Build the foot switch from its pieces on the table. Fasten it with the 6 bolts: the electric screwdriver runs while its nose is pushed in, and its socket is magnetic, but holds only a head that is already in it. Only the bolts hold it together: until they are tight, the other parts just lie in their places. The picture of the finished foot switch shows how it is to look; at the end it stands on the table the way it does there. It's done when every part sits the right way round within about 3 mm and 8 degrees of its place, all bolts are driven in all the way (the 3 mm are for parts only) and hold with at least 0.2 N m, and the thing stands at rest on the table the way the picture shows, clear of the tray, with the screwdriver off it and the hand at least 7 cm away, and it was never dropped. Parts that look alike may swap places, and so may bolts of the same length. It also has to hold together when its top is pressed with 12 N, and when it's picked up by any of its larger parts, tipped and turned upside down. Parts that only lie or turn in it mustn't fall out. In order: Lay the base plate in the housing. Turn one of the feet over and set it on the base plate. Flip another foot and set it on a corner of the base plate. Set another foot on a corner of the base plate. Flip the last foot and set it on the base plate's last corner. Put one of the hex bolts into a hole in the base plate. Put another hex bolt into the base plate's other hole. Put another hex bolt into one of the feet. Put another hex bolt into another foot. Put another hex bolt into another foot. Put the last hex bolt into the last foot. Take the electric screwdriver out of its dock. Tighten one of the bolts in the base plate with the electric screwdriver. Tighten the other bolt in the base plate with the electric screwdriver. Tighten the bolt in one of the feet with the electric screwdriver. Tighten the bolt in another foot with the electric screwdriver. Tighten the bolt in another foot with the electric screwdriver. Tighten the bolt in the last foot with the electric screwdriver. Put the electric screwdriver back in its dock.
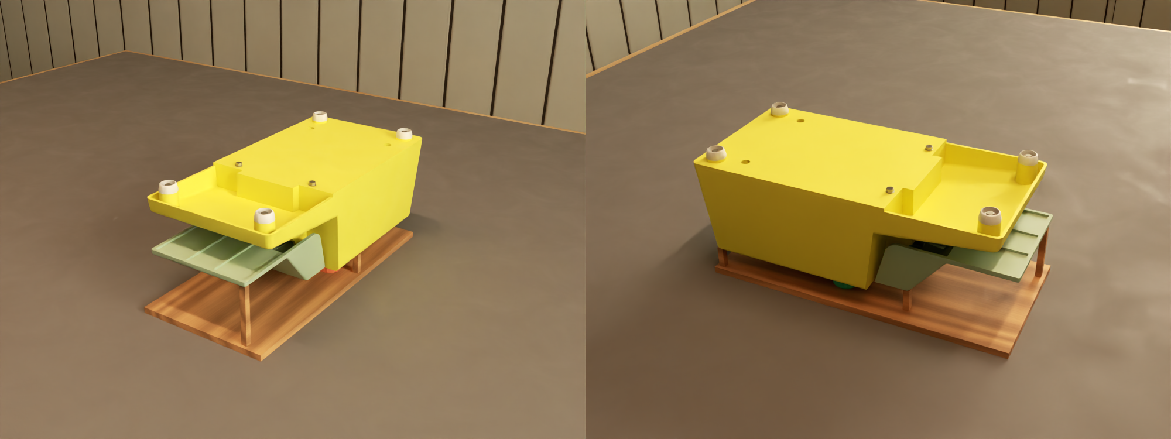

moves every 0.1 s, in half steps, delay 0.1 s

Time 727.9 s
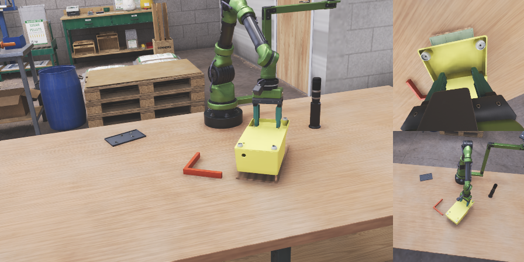C523 R550626550497600491594499465062e530526616

hold
hold
hold
hold
hold
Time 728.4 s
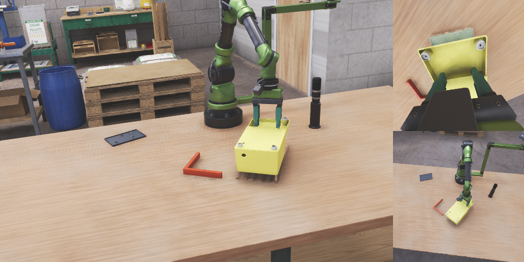C523 R550626550497600491594499465062e530526616

hold
hold
hold
hold
hold
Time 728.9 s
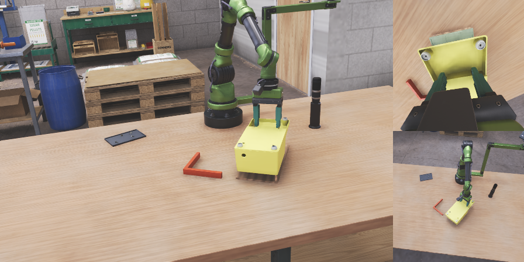C523 R550626550497600491594499465062e530526616

hold
hold
hold
hold
hold
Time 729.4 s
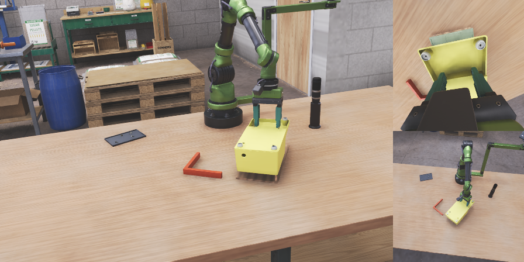C523 R550626550497600491594499465062e530526616

hold
hold
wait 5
R497500500
hold
hold
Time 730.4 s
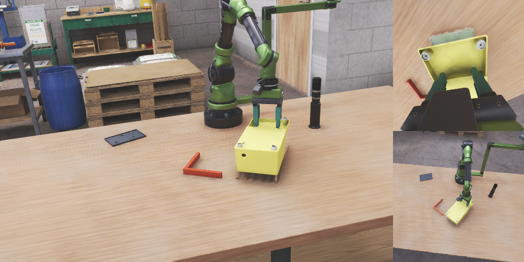C523 R549626550497600491594499465062e530526616

R502502499
hold
R500500500
hold
hold
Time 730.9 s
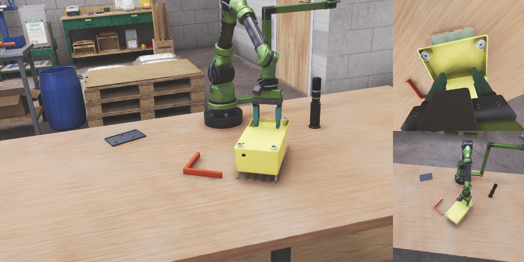C523 R549627550497600491594499465062e530526616

hold
hold
hold
hold
hold
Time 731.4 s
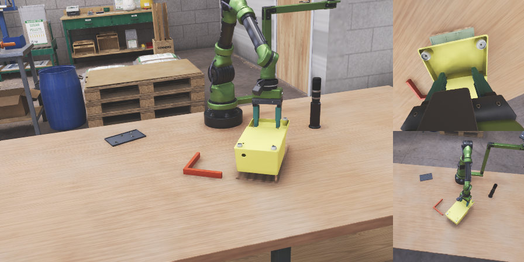C523 R549627550497600491594499465062e530526616

hold
hold
hold
hold
hold
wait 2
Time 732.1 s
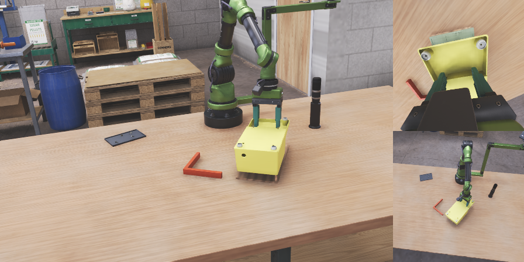C523 R549627550497600491594499465062e530526616

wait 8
R502500499
hold
hold
hold
hold
hold
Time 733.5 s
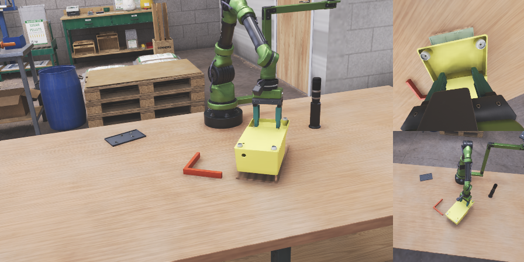C523 R550627550497600491594499465062e530526616

hold
hold
hold
hold
hold
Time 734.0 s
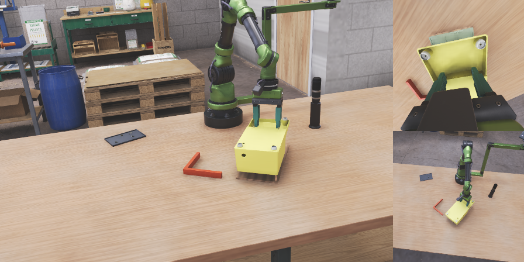C523 R550627550497600491594499465062e530526616

hold
hold
hold
hold
hold
